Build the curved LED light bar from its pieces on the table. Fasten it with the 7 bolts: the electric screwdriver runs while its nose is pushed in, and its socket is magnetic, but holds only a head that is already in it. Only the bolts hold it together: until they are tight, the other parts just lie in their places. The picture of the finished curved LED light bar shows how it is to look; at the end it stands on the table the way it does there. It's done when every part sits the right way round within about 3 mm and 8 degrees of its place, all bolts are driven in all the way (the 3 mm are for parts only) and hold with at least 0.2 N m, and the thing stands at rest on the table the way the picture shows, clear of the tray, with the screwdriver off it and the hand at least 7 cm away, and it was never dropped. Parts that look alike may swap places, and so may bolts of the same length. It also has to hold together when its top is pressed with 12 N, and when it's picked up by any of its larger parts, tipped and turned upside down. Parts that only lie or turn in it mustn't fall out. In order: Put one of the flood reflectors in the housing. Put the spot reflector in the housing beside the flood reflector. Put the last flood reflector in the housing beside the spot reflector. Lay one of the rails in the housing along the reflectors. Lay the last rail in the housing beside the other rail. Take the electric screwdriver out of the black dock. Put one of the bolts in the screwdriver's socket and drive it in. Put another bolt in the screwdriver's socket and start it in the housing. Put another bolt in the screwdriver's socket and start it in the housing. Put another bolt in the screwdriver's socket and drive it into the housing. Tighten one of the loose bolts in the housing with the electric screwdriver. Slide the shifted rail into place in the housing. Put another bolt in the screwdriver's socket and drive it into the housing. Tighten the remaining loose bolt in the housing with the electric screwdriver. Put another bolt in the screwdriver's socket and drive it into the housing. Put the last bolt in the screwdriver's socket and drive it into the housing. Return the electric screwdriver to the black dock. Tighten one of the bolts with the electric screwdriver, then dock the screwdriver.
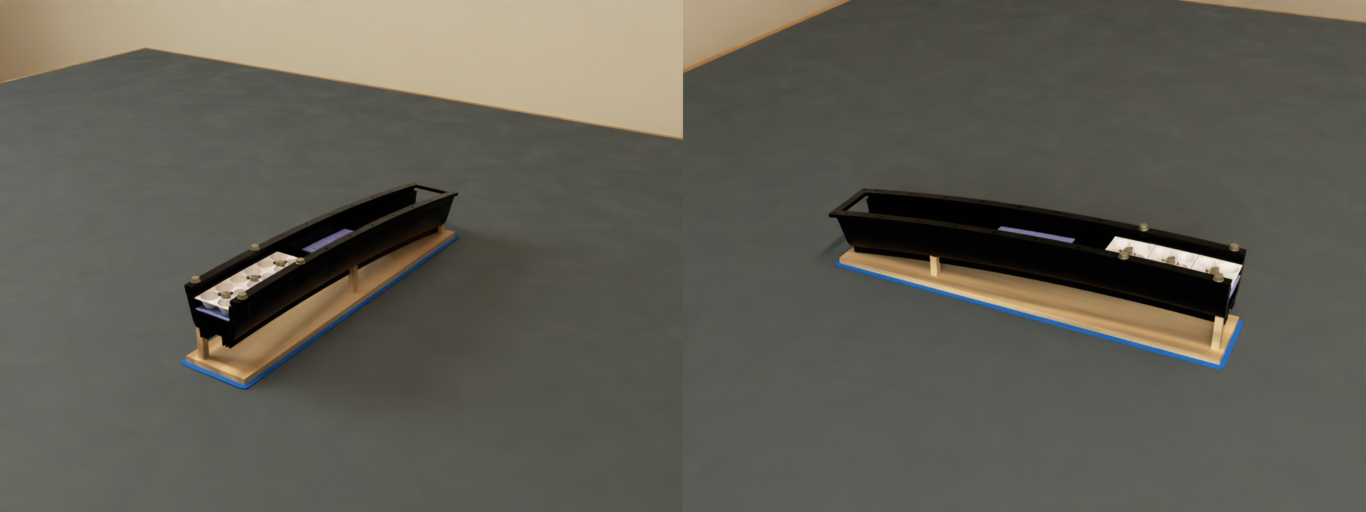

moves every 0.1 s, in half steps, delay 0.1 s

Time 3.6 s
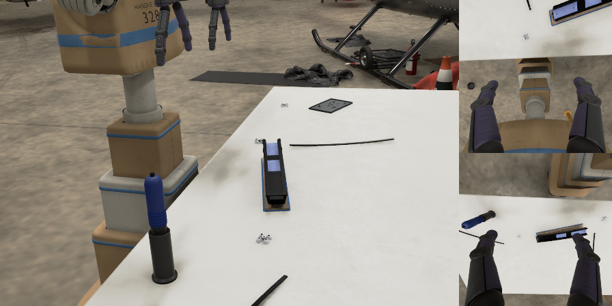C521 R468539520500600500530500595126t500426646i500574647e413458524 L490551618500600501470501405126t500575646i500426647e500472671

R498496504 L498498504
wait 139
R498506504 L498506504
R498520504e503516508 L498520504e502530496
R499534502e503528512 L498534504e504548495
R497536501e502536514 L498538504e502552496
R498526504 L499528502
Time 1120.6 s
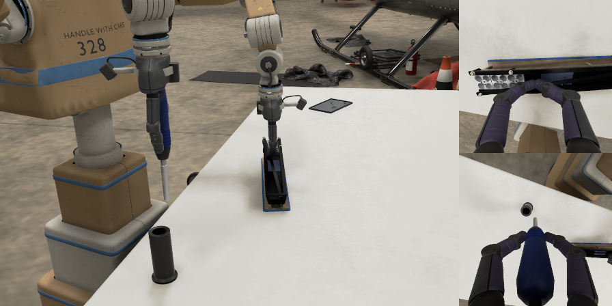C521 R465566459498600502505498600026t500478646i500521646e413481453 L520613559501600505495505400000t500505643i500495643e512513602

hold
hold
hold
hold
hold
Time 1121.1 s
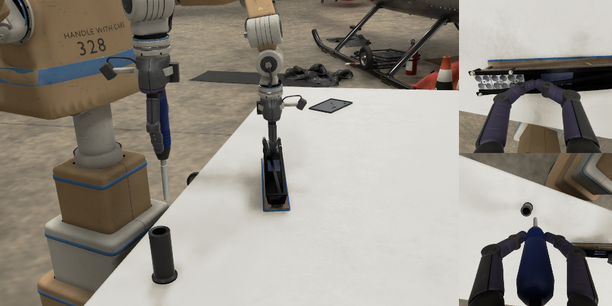C521 R465566459498600502505498600026t500478646i500521646e413481453 L520613559501600505495505400000t500505643i500495643e512513602

hold
hold
hold
hold
hold
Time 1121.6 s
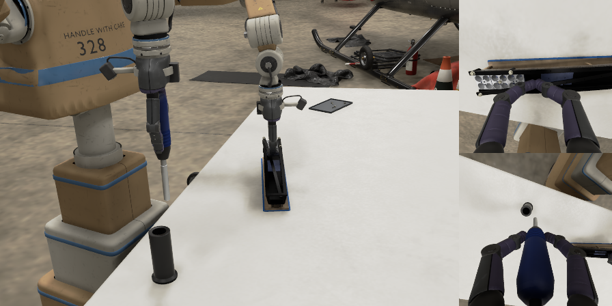C521 R465566459498600502505498600026t500478646i500521646e413481453 L520613559501600505495505400000t500505643i500495643e512513602

hold
hold
hold
hold
hold
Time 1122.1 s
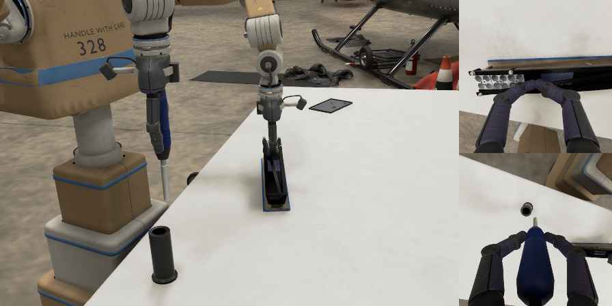C521 R465566459498600502505498600026t500478646i500521646e413481453 L520613559501600505495505400000t500505643i500495643e512513602

L498496499
L500494496
L501492494t500483491i500524486
L503490497t500489495i500517492
L504490500t500491496i500514494
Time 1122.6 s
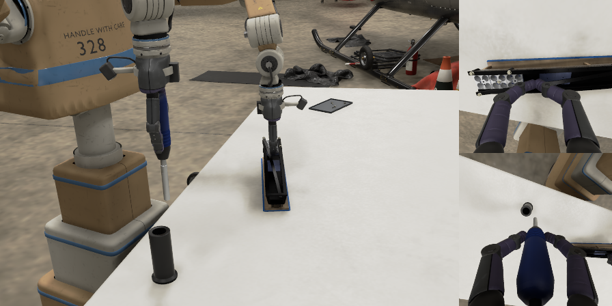C521 R465566459498600502505498600026t500478646i500521646e413481453 L520613558501600505495505400000t500506643i500495643e512513601

L505494504t500497498i500506497
L503496503t500504501i500496502
Lt500507502i500492503
Li500492503
hold
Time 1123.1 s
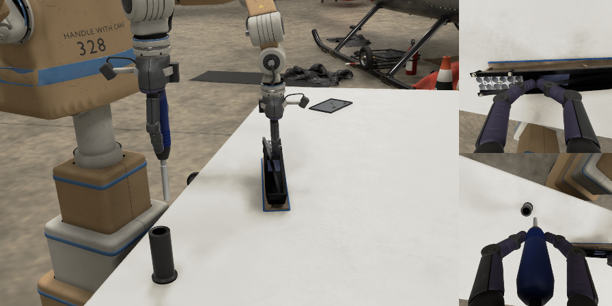C521 R465566459498600502505498600026t500478646i500521646e413481453 L522612558501600505495505400005t500512645i500490646e512513601

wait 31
Rt500515495
hold
hold
hold
hold
hold
hold
L497498501502502501500
L497500501
L499502502
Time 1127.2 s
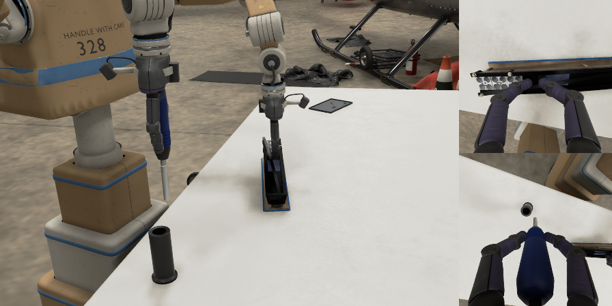C521 R465566459498600502505498600026t500478646i500521646e413481453 L522612558501600505495505400010t500514646i500487647e512513600

L498502504
hold
L497500503
L497500501
L497500501
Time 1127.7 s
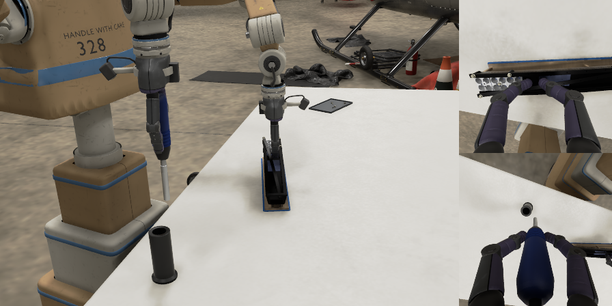C521 R465566459498600502505498600026t500478646i500521646e413481453 L522613558501600506495506400010t500514646i500487647e512513600

L499500502
L498502504
L498502504
hold
L499500502
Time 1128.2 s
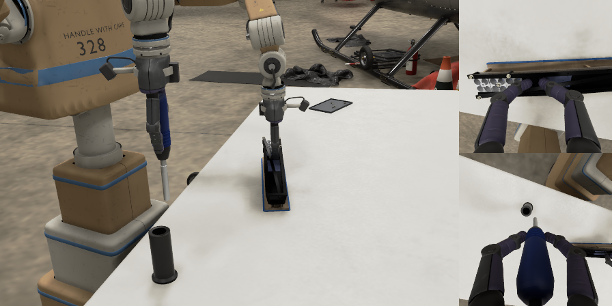C521 R465566459498600502505498600026t500478646i500521646e413481453 L522614558501600506494506400010t500514646i500487647e512514600

L497502501
hold
hold
hold
hold
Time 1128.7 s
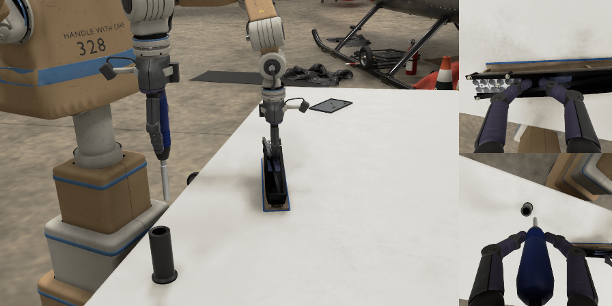C521 R465566459498600502505498600026t500478646i500521646e413481453 L522614558501600506494506400010t500514646i500487647e512515600

hold
hold
hold
hold
hold
